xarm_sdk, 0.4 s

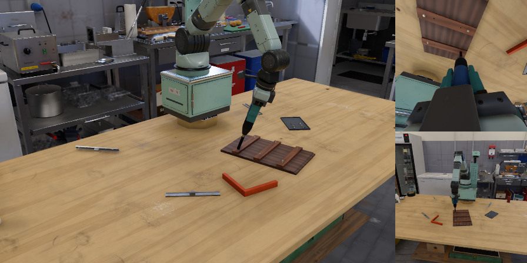R 404 -92 169, -32 -8 -94, 62 -77 -15, 36. Camera 1220 -1065 647, -69 60 -40, 66 75 0
arm.set_servo_cartesian([403.6, -92.4, 168.9, -171.0, 17.2, 41.6])
arm.set_gripper_position(324)

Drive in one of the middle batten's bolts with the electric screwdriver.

arm.set_servo_cartesian([414.5, -89.1, 170.8, -168.9, 21.0, 42.3])
arm.set_gripper_position(236)
